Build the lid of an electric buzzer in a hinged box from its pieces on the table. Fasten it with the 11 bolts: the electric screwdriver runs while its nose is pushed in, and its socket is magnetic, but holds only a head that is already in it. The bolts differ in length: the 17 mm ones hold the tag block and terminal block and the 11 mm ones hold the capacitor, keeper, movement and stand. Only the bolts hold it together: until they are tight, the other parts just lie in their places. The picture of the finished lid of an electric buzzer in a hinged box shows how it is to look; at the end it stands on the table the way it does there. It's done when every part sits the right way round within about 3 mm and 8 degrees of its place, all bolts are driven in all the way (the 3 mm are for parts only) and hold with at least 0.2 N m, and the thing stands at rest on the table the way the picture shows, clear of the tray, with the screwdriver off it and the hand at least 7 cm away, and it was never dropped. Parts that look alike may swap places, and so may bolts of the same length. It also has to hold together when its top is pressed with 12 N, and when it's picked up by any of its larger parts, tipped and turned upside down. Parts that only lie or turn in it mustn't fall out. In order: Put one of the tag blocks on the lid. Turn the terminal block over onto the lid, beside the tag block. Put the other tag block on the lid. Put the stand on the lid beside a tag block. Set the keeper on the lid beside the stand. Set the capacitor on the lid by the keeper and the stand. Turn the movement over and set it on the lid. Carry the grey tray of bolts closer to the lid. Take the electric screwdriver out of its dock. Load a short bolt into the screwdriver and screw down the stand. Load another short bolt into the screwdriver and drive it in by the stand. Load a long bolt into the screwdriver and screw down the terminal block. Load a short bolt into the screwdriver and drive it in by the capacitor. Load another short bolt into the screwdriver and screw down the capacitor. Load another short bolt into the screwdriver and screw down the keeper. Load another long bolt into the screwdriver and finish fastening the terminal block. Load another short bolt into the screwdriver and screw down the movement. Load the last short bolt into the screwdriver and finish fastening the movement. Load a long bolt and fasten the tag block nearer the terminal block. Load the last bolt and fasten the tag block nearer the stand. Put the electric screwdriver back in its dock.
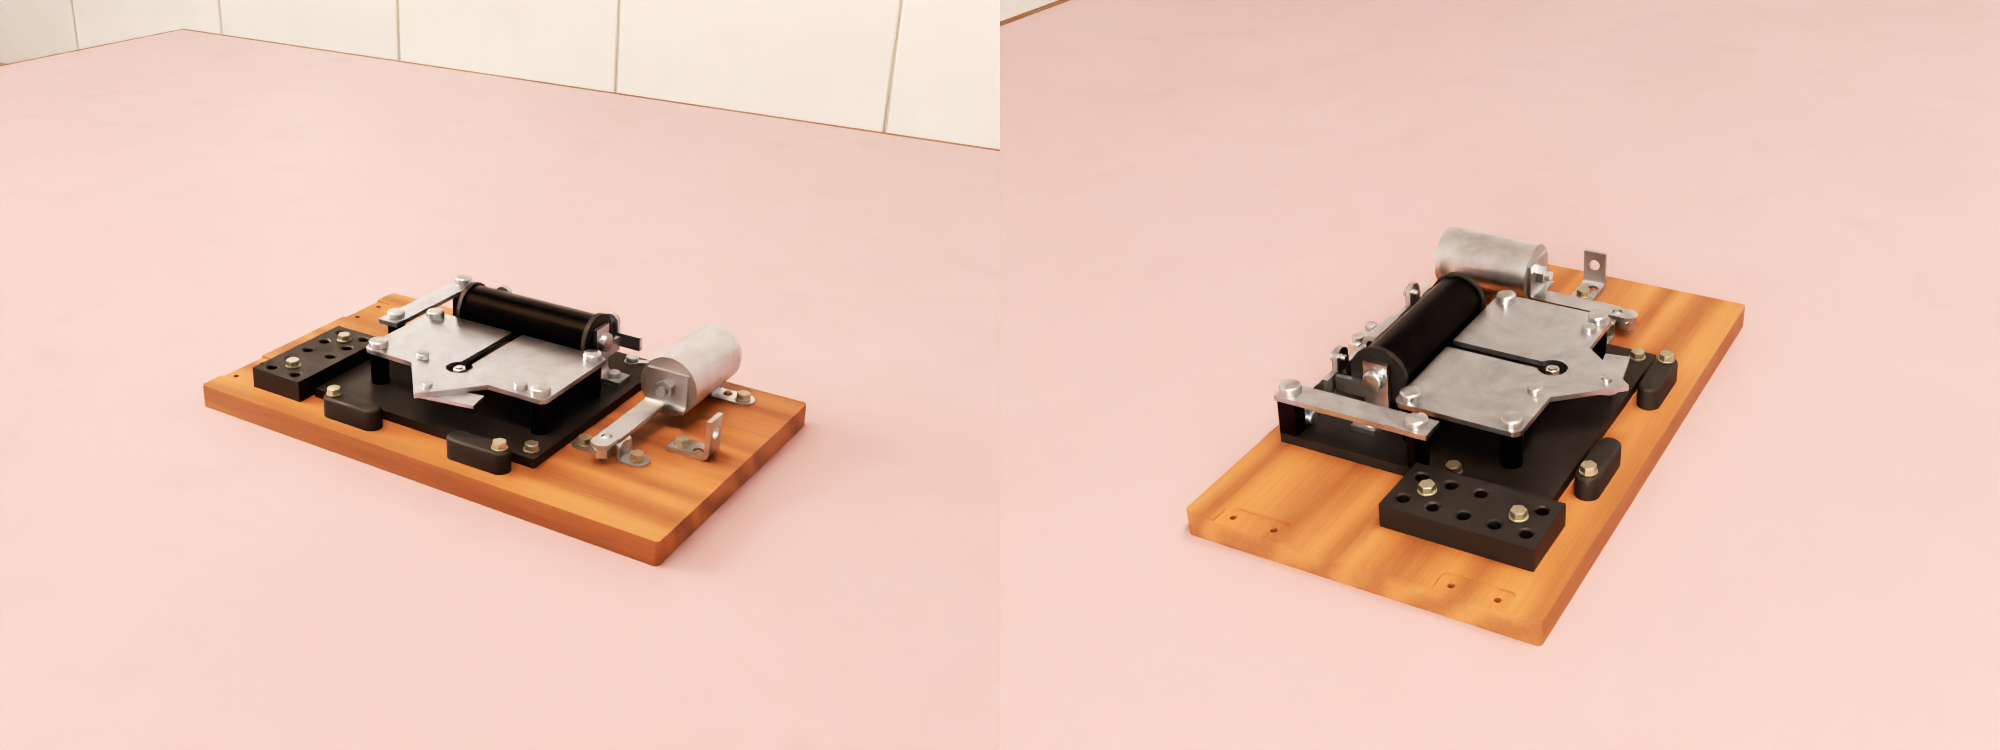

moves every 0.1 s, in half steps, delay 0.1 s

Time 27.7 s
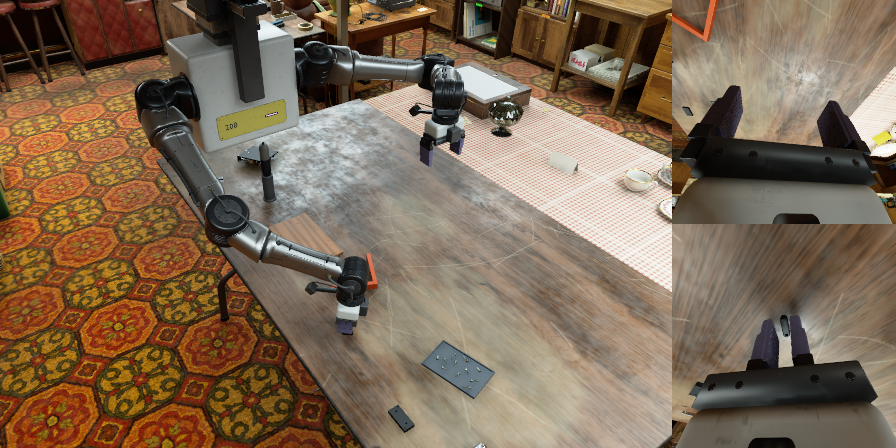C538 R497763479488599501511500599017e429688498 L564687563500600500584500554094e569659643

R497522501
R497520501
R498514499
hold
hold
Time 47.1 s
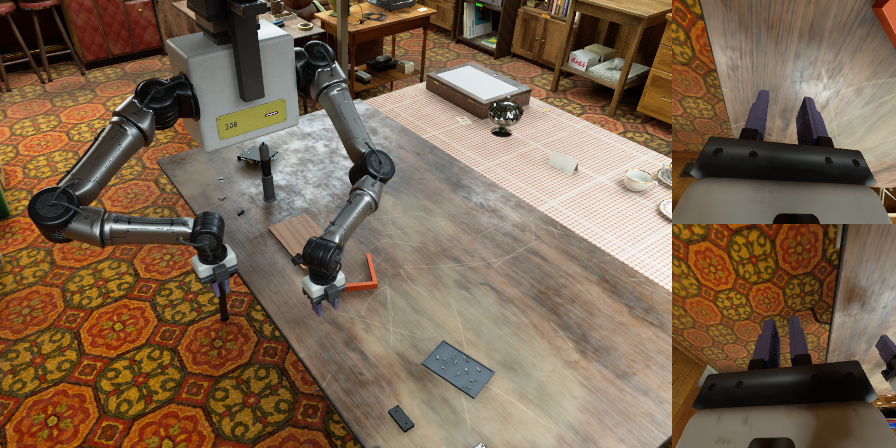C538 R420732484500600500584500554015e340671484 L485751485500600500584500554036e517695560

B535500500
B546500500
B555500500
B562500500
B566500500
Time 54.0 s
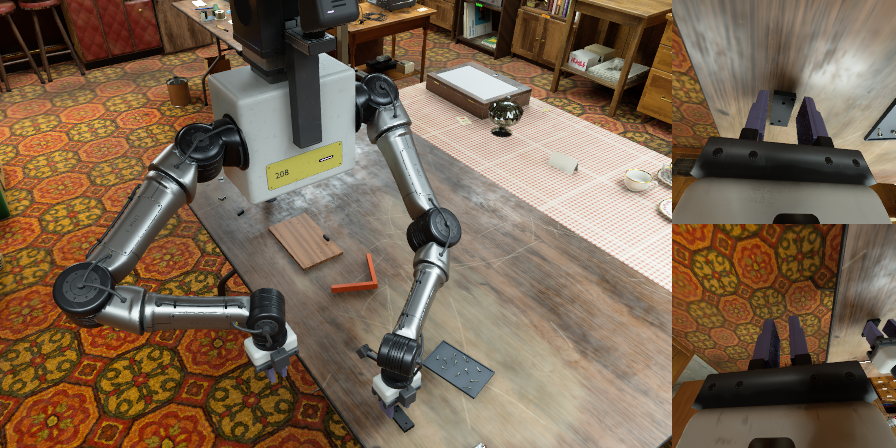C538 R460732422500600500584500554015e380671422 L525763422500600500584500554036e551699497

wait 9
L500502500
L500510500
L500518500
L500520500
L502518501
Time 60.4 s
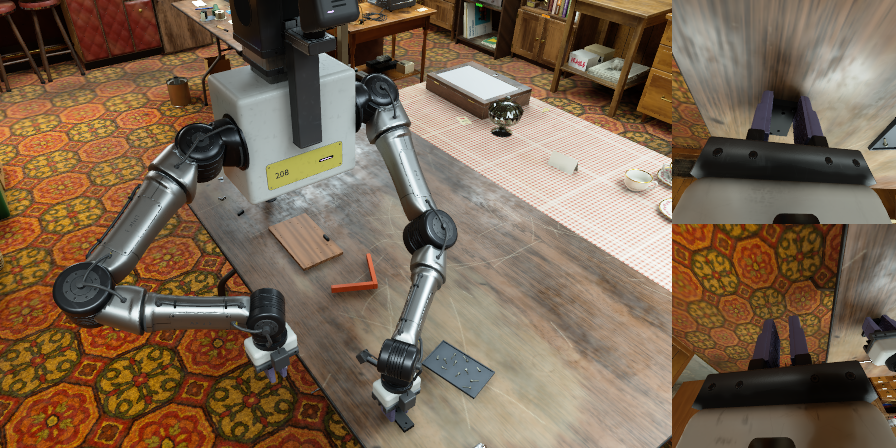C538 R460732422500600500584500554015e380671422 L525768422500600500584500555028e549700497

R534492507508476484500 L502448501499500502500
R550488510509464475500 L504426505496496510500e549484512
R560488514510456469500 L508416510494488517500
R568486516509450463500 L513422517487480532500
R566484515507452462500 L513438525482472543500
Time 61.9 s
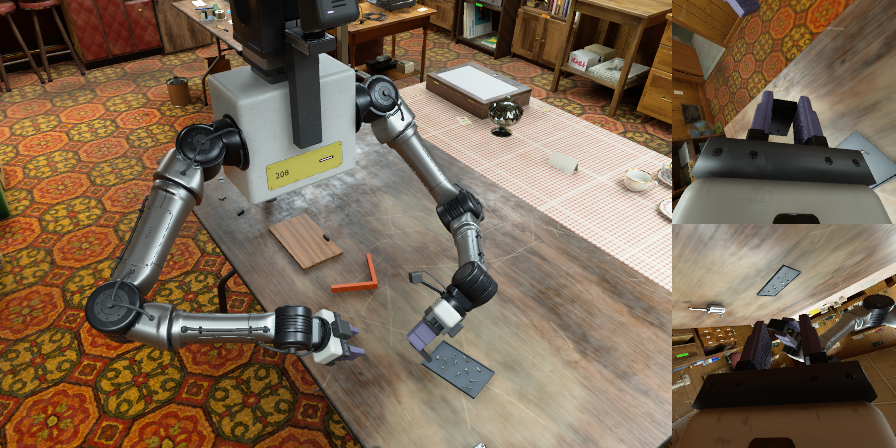C538 R505721432565567536474475593036e393683422 L535725437426554460506565576028e575713537

R564480514479472447500 L523444531500488564500
R562482515479476447500 L522444533503492563500
R563482513477480446500 L522446533503494563500
R563482513476482445500 L523448531502498560500
R566482515476486447500 L520458524502500550500
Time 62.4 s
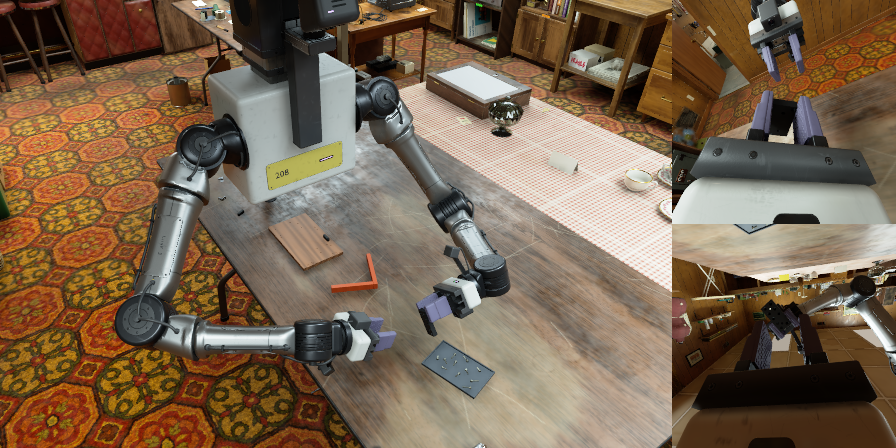C538 R522715436581538544449510585036e402696426 L540710445412509453465555576028e571720548

R567484518479490451500 L516468517502500539500
R562492522483494466500 L508484510501500522500
R553500524492498483500e549522516
R541502518
R525502513498500499500
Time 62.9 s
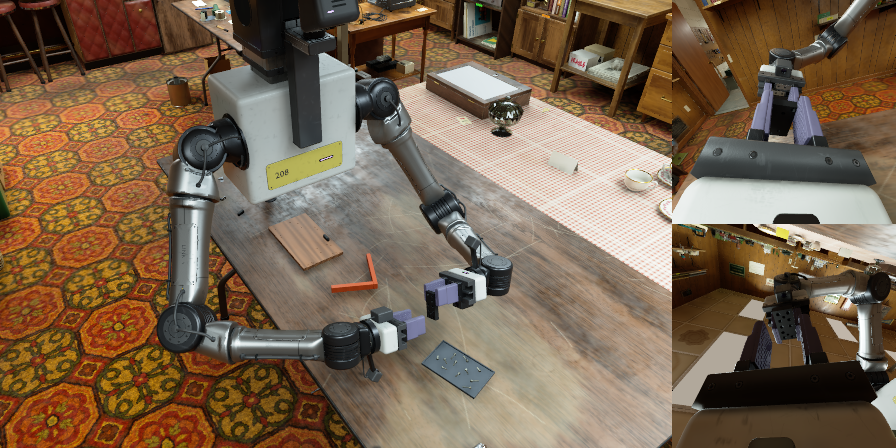C538 R538712441587516547451541577036e417709435 L544703450413485453451542576028e566723551

hold
R503502502 L500500500
hold
hold
hold
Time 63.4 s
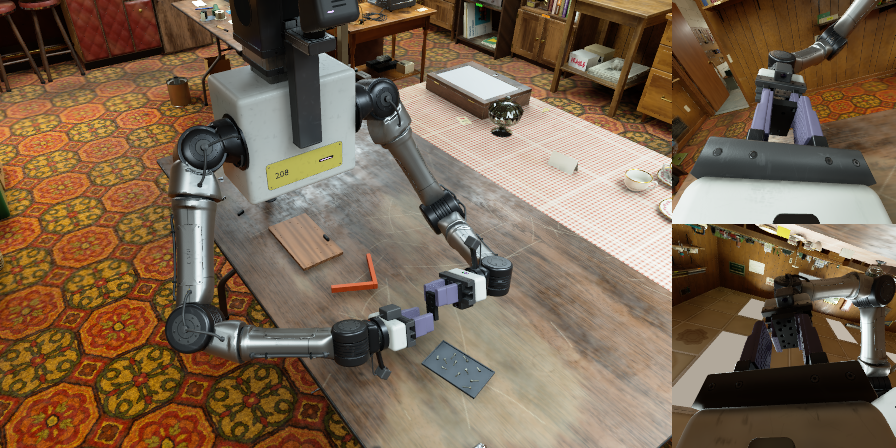C538 R541713443587516547451542576036e420710435 L544703449413485453451542576028e566723551

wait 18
R502500501
R508500505
R515500510
R518502509
R515502507
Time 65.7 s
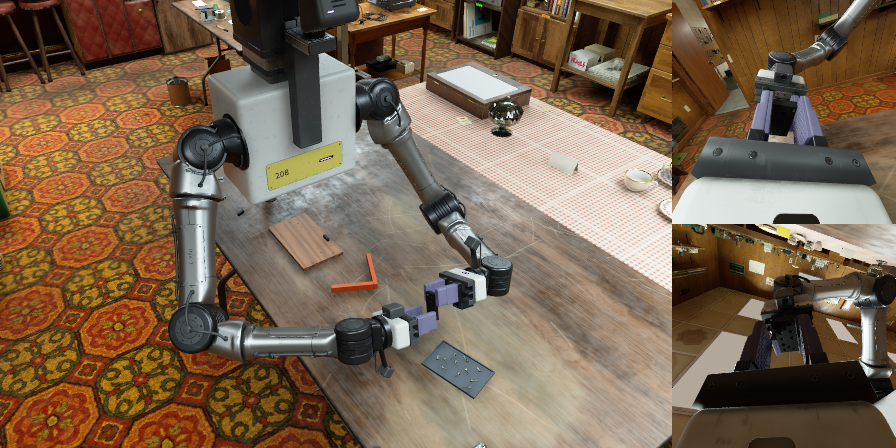C538 R543713444587516547451542576036e421710435 L544703449413485453451542576028e567723551

R513502506
R512502507
hold
hold
hold
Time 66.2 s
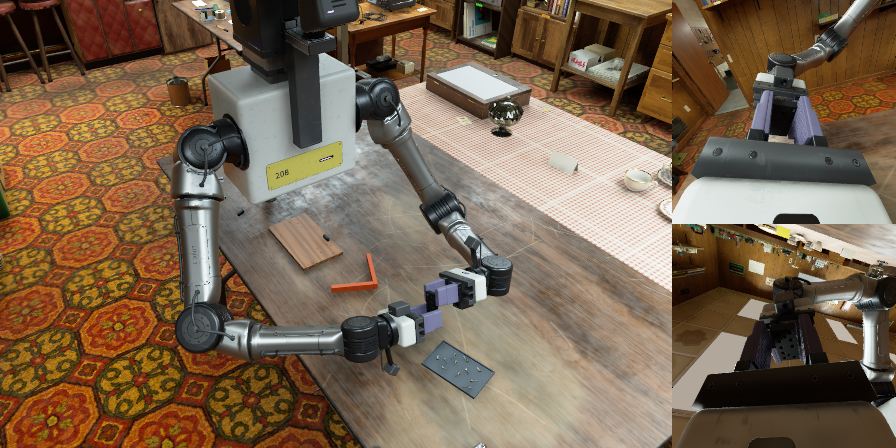C538 R546713445587516547451542576036e425710436 L544703449413485453451542576028e567723551

R501500498500500500464
hold
hold
hold
hold
hold
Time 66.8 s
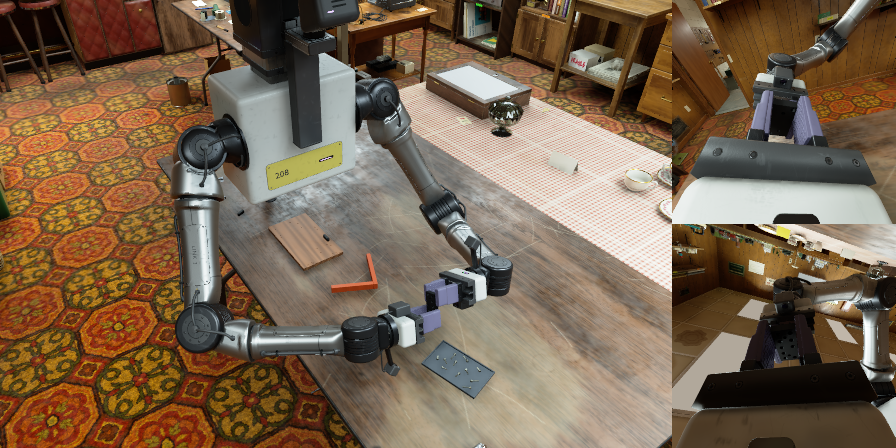C538 R546713445587516547451542576027e425710436 L544703449413485452451542576028e567723551

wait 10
L500500500500502500515
L500500500500502500507
hold
hold
hold
L512502507
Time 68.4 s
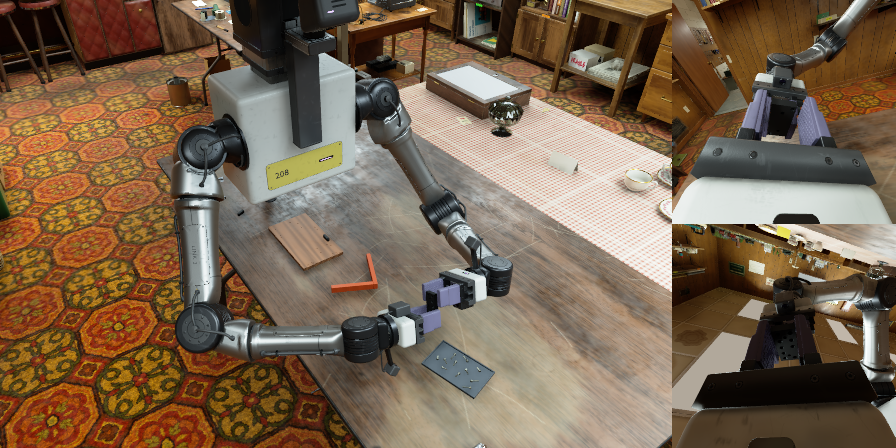C538 R546713445587516547451542576027e425710436 L544703449413485453451542577036e567723551

L532506517
L552508530505498496500
L562508536513500487500
L565506540525500475500
L563500539536500466500
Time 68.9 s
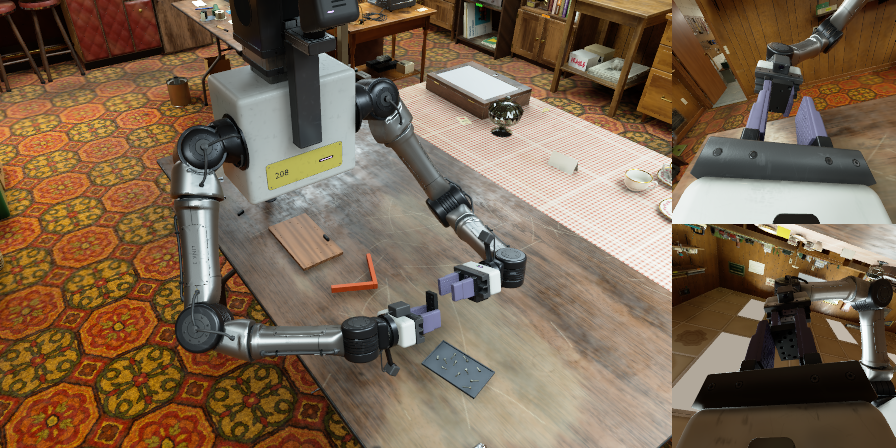C538 R546713445587516547451542576027e425710436 L555705456412493452454540579035e572721556

R496506510499500509500 L559498541543498458500
R491516522495500520500 L559498541545496455500
R483528539491502534500 L561498543545494455500
R474538552488504546500 L562498544544494456500
R470544559486506553500 L561496545542492455500
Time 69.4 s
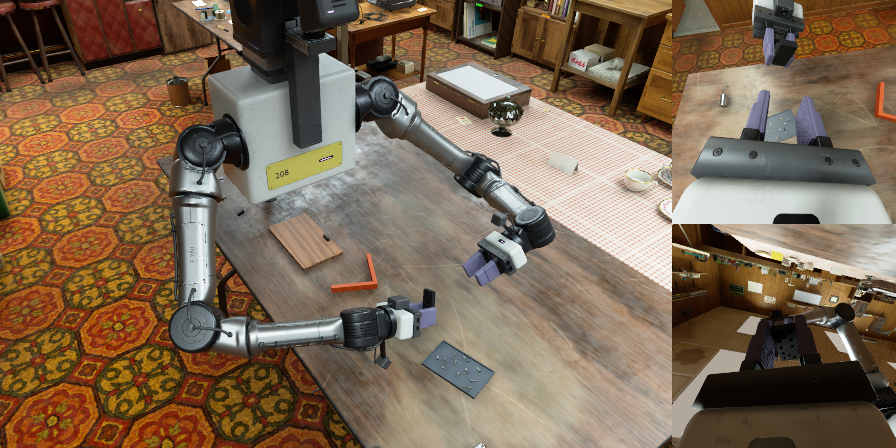C538 R544717451583533545445536575027e423705431 L570705467421543456463523590035e591703566

R469546561484506556500 L561494545540490454500
R469546561484508556500 L566494546541488453500
R469546558484510556500 L566494546541486453500
R469544558482512555500 L564492545537486452500
R467542560481512554500 L564494545535484451500
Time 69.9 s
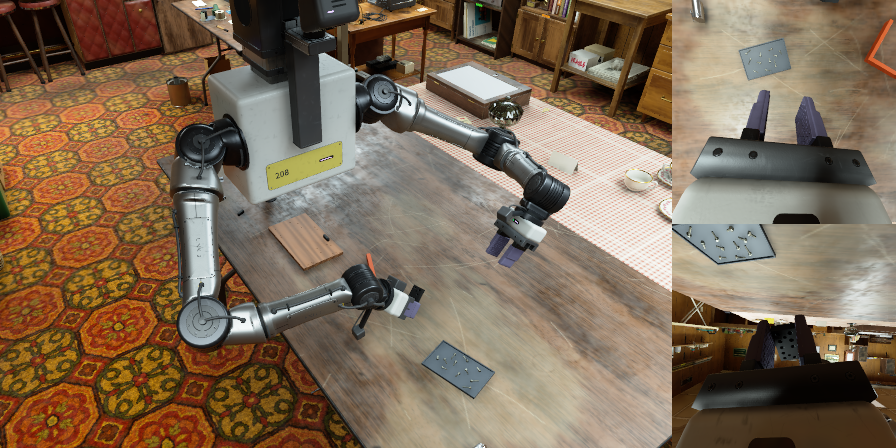C538 R535730467559574532437517576027e429696425 L587704479452584473458505591035e603685571

R467540560481512554500 L566492546535484451500
R466542559479514553500 L564490545532482452500
R469542558477514552500e586498528 L556490539527486456500
R469540558477512552500 L544492532521488466500
R473530547480512544500 L526496519513492480500
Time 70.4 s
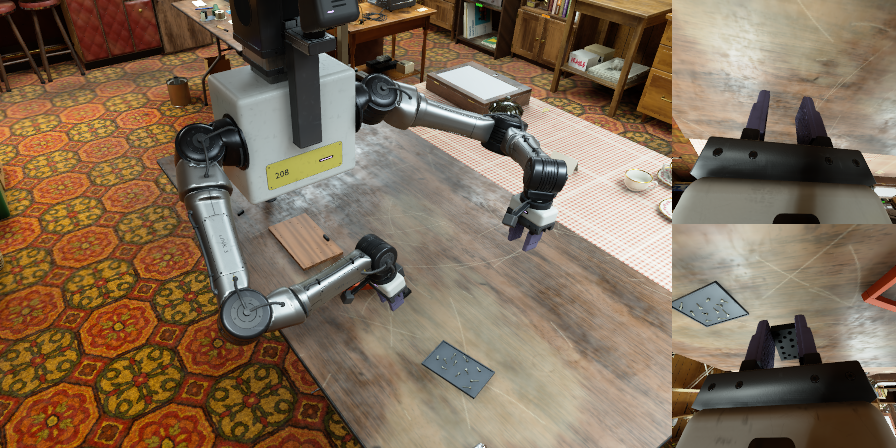C538 R527741482521597510442504582027e447696430 L603701490494600496447500585035e607674572

R477522537484510533500 L512498507505498492500
R485514521490506520500
R494506510
R501500503501500503500 L498500499
hold
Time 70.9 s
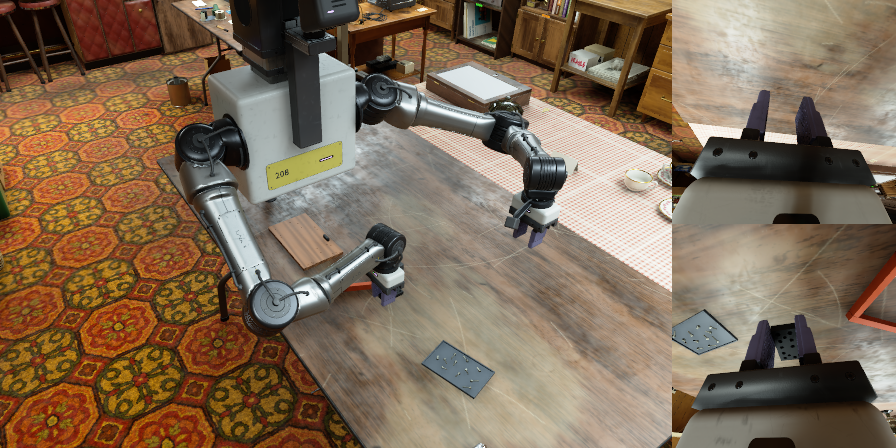C538 R523745488500600499447501585027e459697436 L606701492500600500445500583035e607673572

hold
hold
B496500500
B488500500
B476500500
B464500500
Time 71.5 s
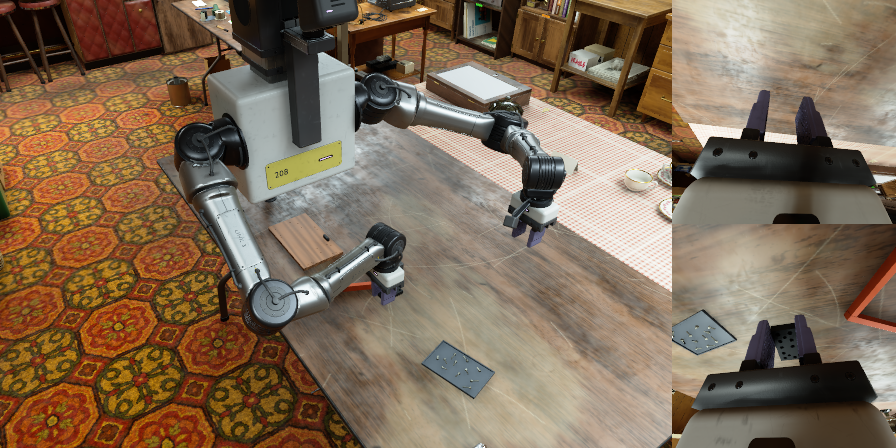C538 R522745489500600499447501585027e459697438 L605701493500600499445501583035e606673573

B454500500
B445500500
B439500500
B434500500
B431500500
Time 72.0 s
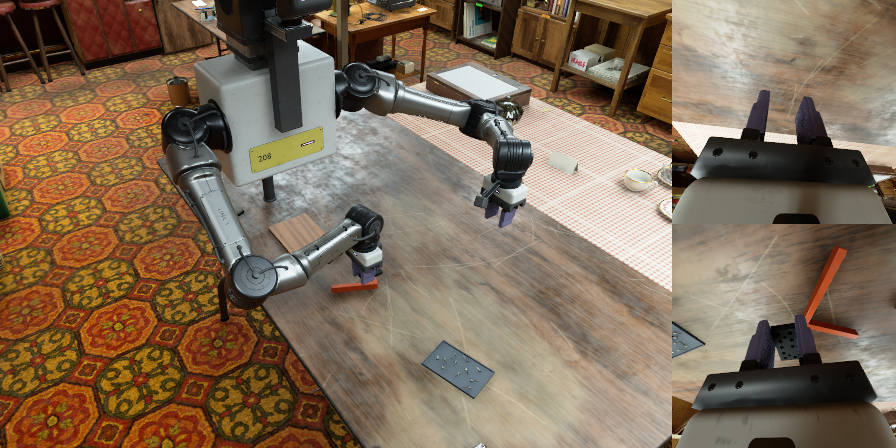C538 R509745510500600500447500585027e445697459 L592701514500600499445500583035e593673594

B431500500
B433500499
B437500499
B442500500
B449500500
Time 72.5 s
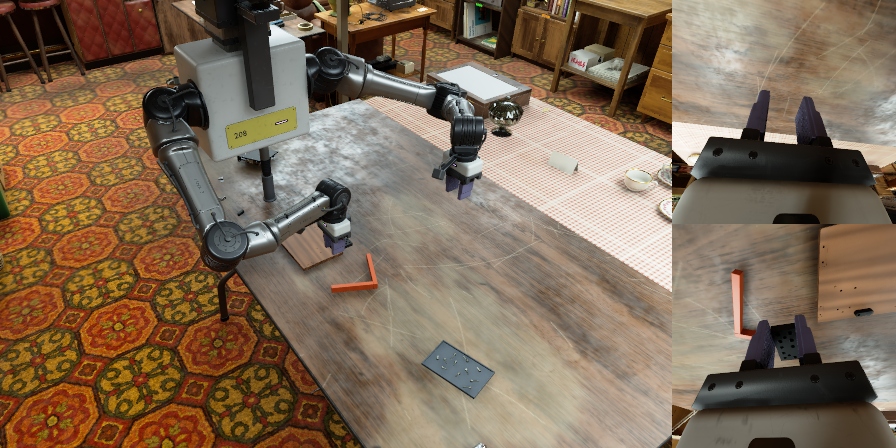C538 R489745540500600500447500585027e426697488 L572701544500600499445500583035e574673623

B459500500
B470500500
B481500500
B491500500
hold
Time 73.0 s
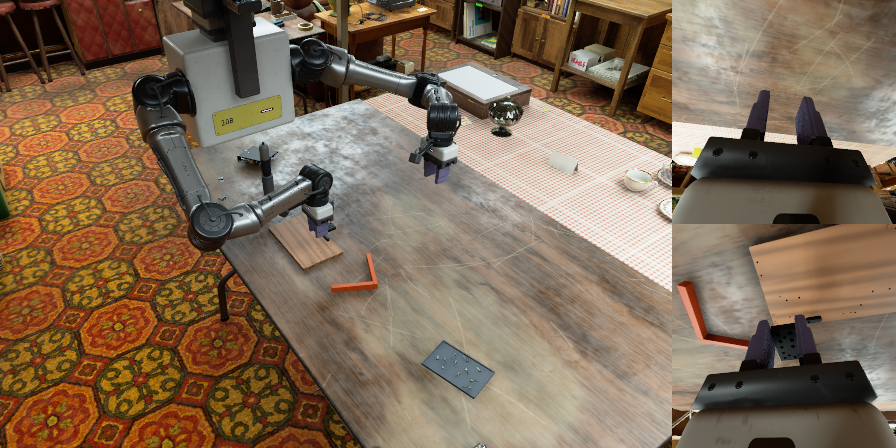C538 R478745557500600500447500585027e415697505 L561701560500600499445500583035e563673640

hold
hold
hold
hold
hold
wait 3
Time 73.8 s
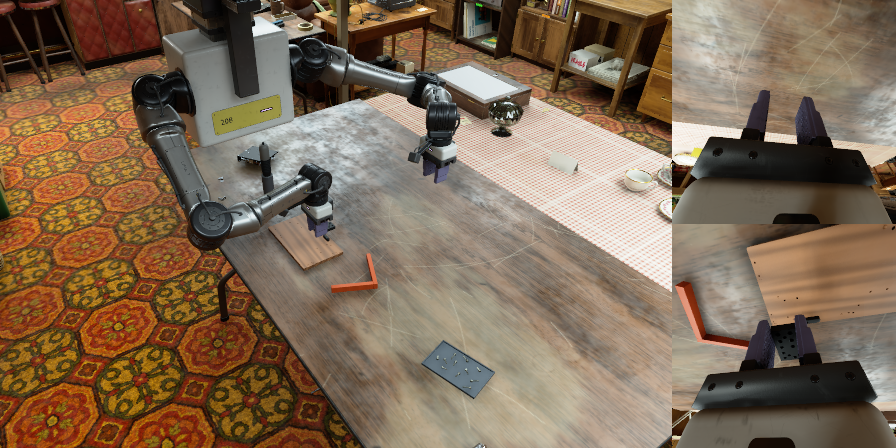C538 R478745557500600500447500585027e415697505 L561701561500600499445500583035e563673641

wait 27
R500504500
R500522500
R500542500
R500556500
R500560500
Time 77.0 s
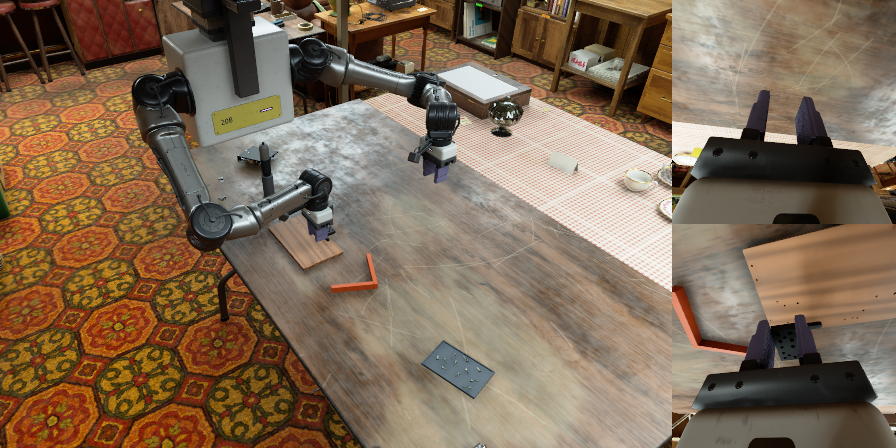C538 R478751557500600500447500585027e414699507 L561701561500600499445500583035e563673641

R502554501
R502540501
R500528500
R500518500
hold
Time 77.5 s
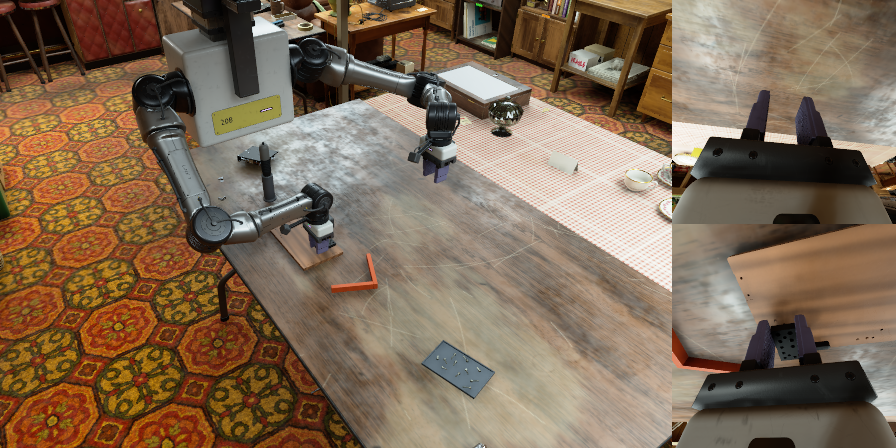C538 R479762557500600500447500585027e413704510 L561701561500600499445500583035e563673641

R500502500
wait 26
R500502500
R500506500
R500512500
R500512500
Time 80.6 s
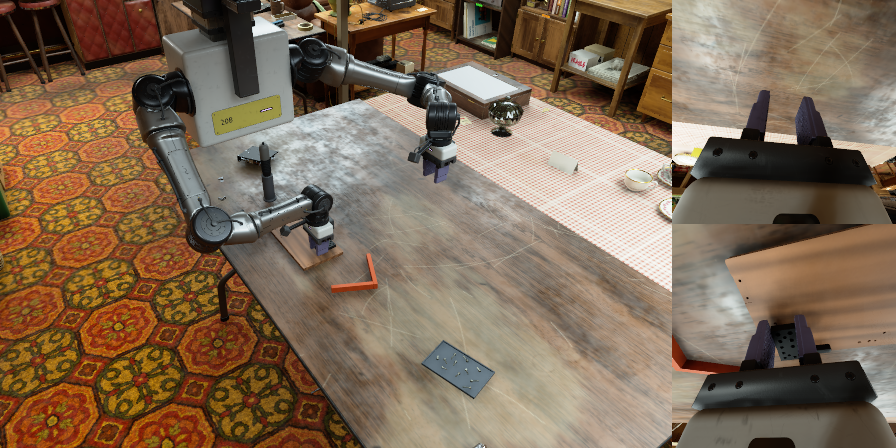C538 R479763557500600500447500585027e413704510 L561701561500600499445500583035e563673641

R500510500
R500506500
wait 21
R500502500500500500514
R500502500500500500506
hold
hold
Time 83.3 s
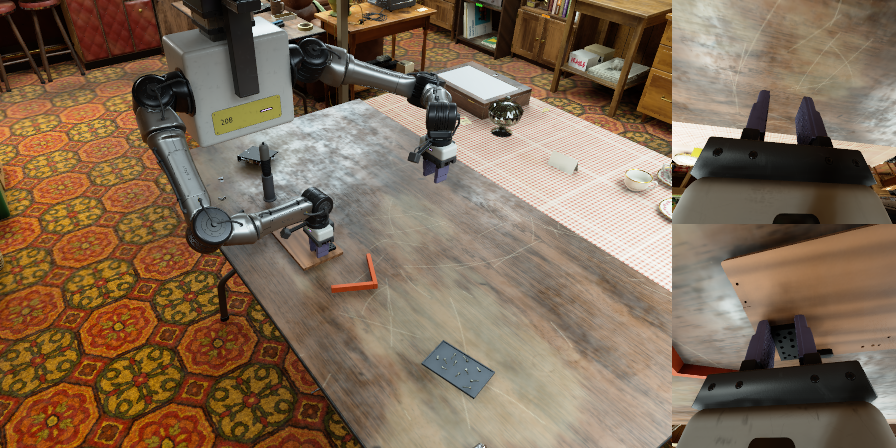C538 R479765557500600500447500585027e412705511 L561701561500600499445500583035e563673641

hold
R500500500
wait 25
R500498500
R500480500
R497454501500500500506
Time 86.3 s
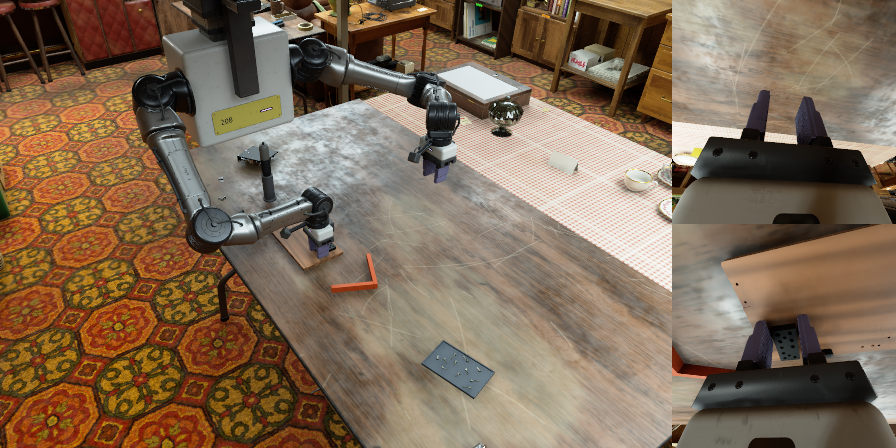C538 R479765557500600500447500585033e412705511 L561701561500600499445500583035e563673641

R489434503500488500500
R475428506500476500500
R458448511500460500500
R444478515499446502500e486472470
R437498515501440503500
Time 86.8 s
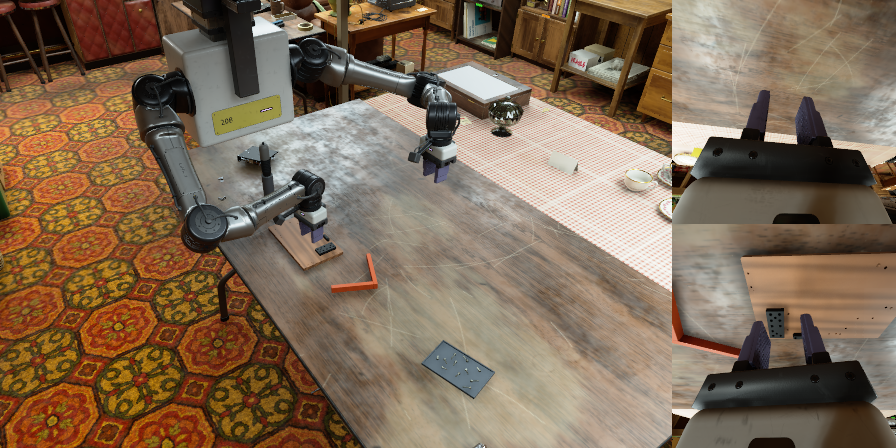C538 R472751559501600500430501571039e412699505 L561701561500600499445501583035e563673641

R438500513502438501500
R437500515500438500500
R436500517500438500500
R437502518502440501500
R438502516502440501500
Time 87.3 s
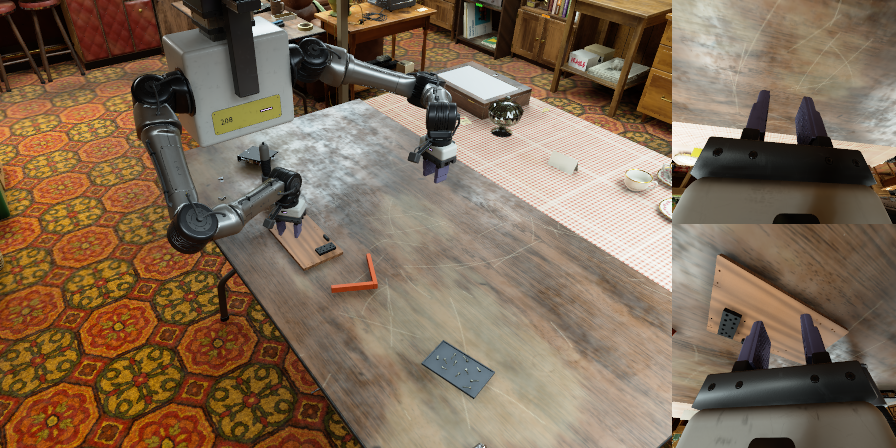C538 R456751563501600500403501523039e407694499 L561701561500600499445500583035e563673641

R438502516500440500500
R441500515500442500500
R449500513499450502500
R463500510499462502500
R480500506500478500500
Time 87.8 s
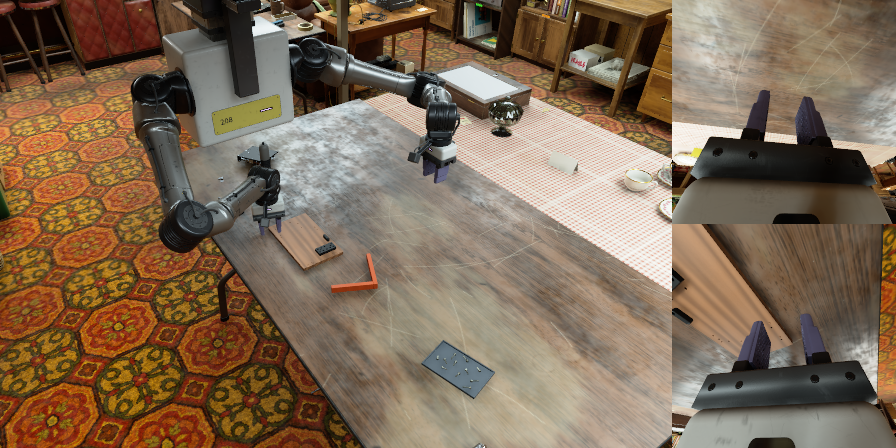C538 R441751567500600499404500473039e405689495 L561701561500600499445500583035e563673641

hold
hold
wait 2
B499500500
B492500500
B479500500
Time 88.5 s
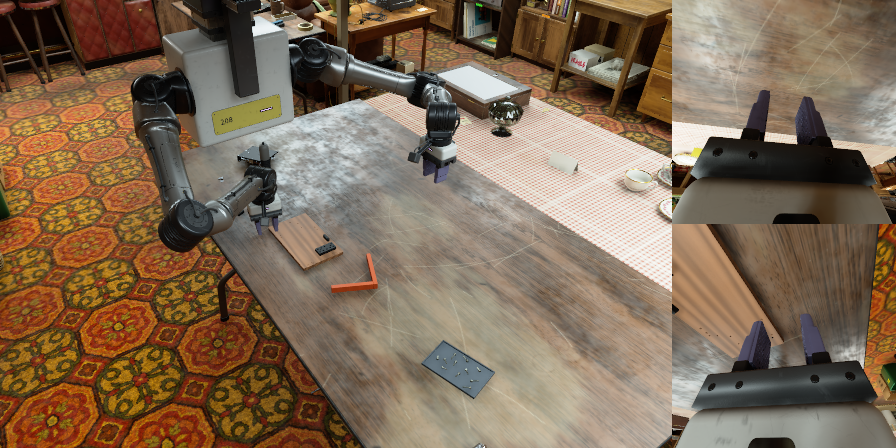C538 R439751568501600499405500467039e405689495 L561701561500600499445500583035e563673641

B463500500
B451500500
B442500500
B437500500
B437499500
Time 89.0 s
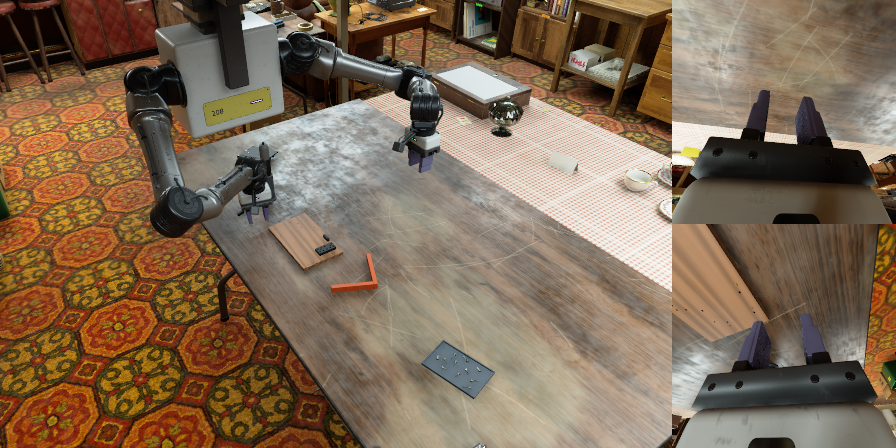C538 R429751584500600499405500467039e394689511 L551701577500600499445500583035e552673657

B441499500
B448500500
B458501500
B470500500
B485499500
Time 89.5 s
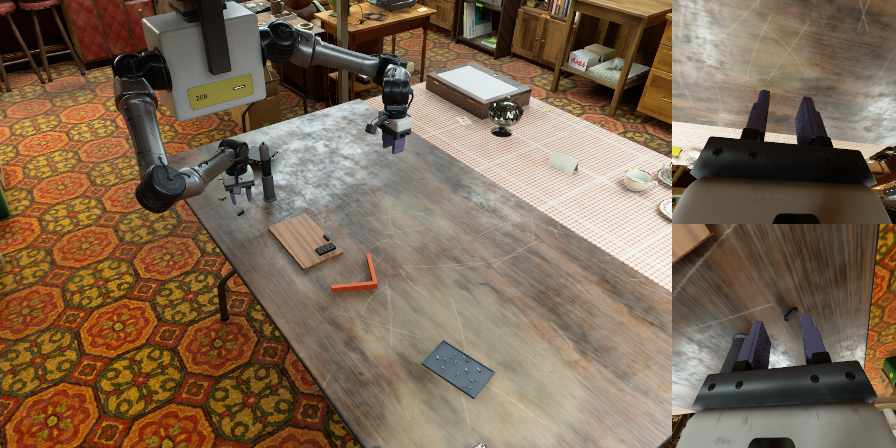C538 R412751609500600500405500467039e378689536 L535701602500600500445500583035e536673682

hold
hold
hold
hold
hold
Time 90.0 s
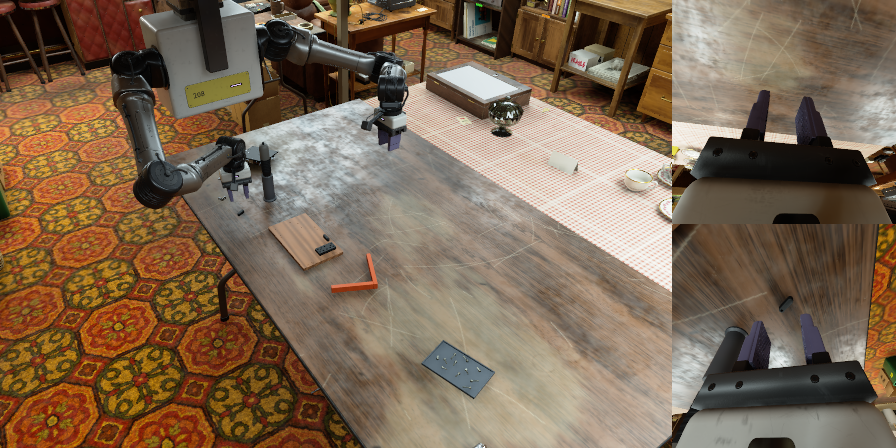C538 R411751612501600499405500467039e376689539 L533701605500600499445501583035e534673685

hold
hold
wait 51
R500500500500506500478
R501502503503518499500
R501502506504530498500
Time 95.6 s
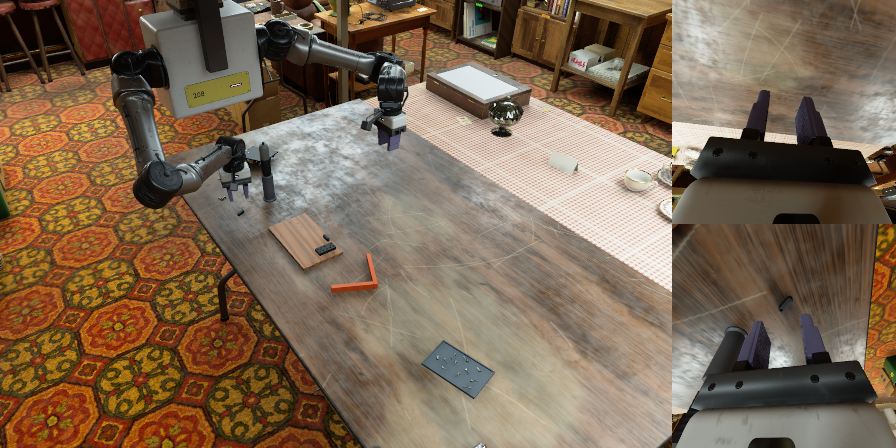C538 R410751612501600499405500469039e376689539 L533701605500600499445500583035e534673685

R502504508507542497500
R503504507507550497500
R503506507508554498500
R502504508508556498500
R502504508509556501500
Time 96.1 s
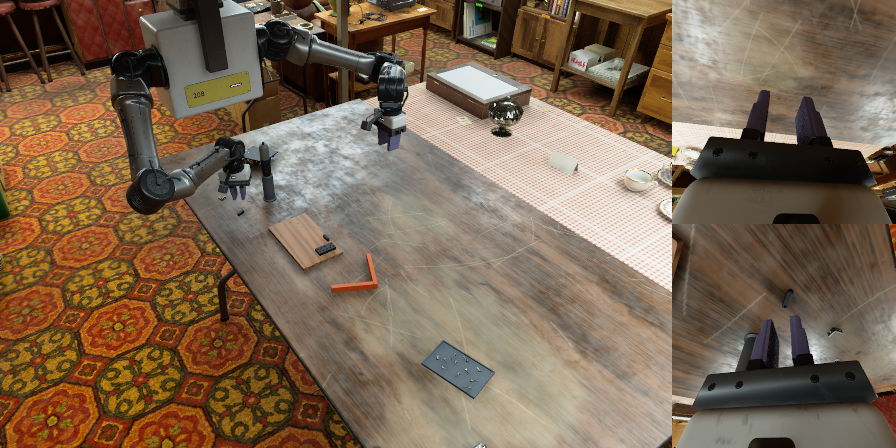C538 R411752613503600505400503507017e368696541 L533701605500600499445500583035e534673685

R504510509509552501500
R505524510509548501500
R505536510507538500500
R502544508504522500500
R502540504
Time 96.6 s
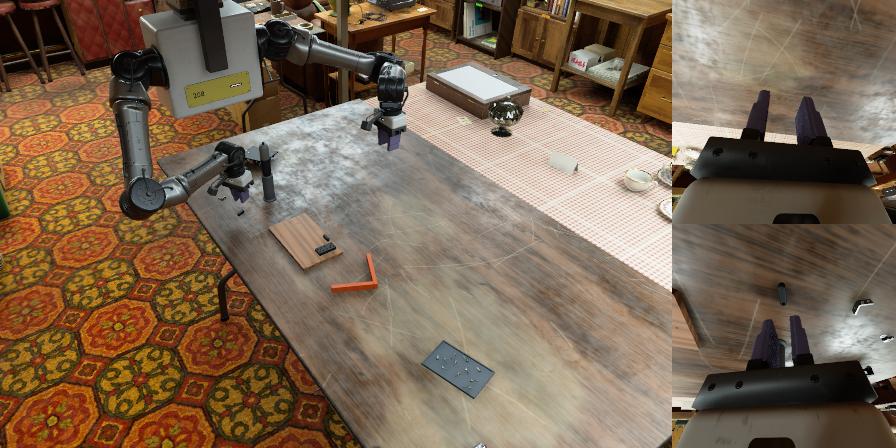C538 R412756616506599510413500549017e360705546 L533701605500600499445500583035e534673685

R502530504500502500500
R502518501
hold
hold
hold
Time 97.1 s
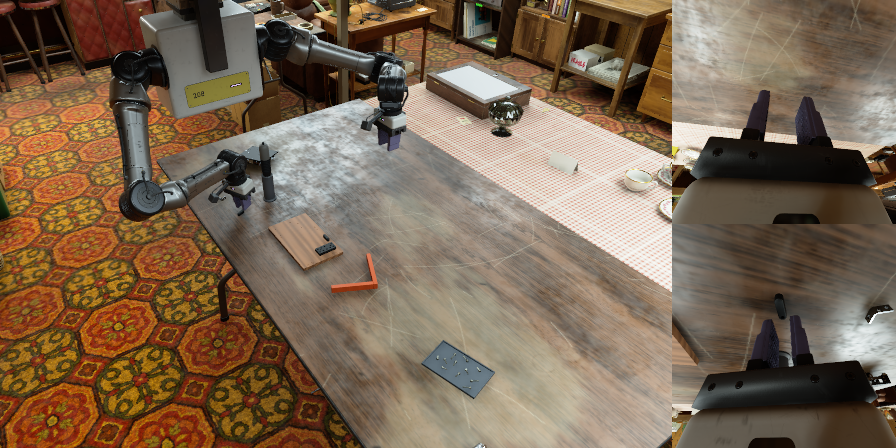C538 R413763616506599511415500553017e358708548 L533701605500600499445500583035e534673685

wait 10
R502504501
R501512503
R502520504
R501522503
R501516503
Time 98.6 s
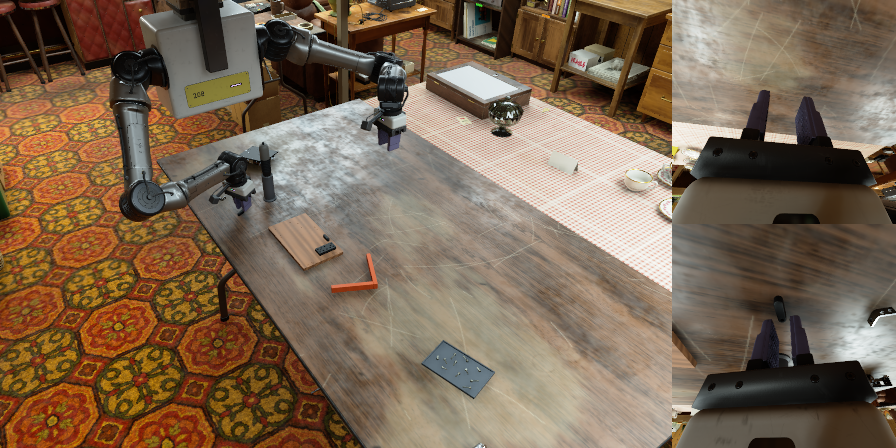C538 R413765617506599511415500553017e358709549 L533701605500600499445500583035e534673685

R499508502
hold
hold
R500500500500500500482
hold
hold
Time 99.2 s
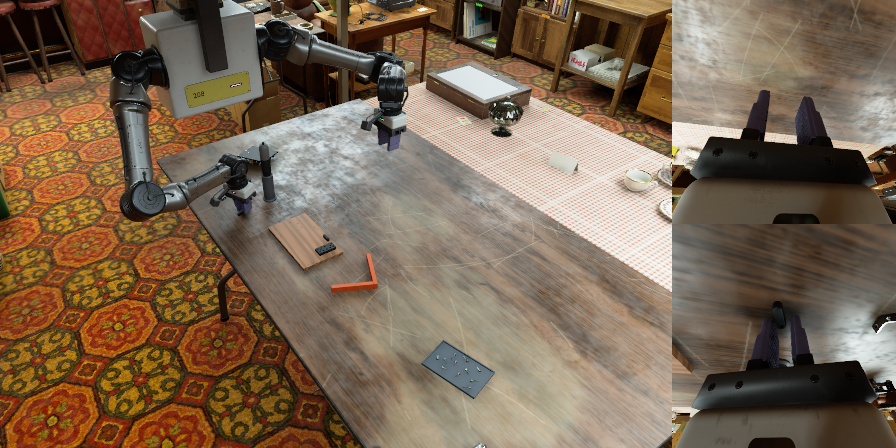C538 R413768617506599511415500553017e358710550 L533701605500600499445500583035e534673685

hold
hold
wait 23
R500488500
R500466500
R507446497500496500500
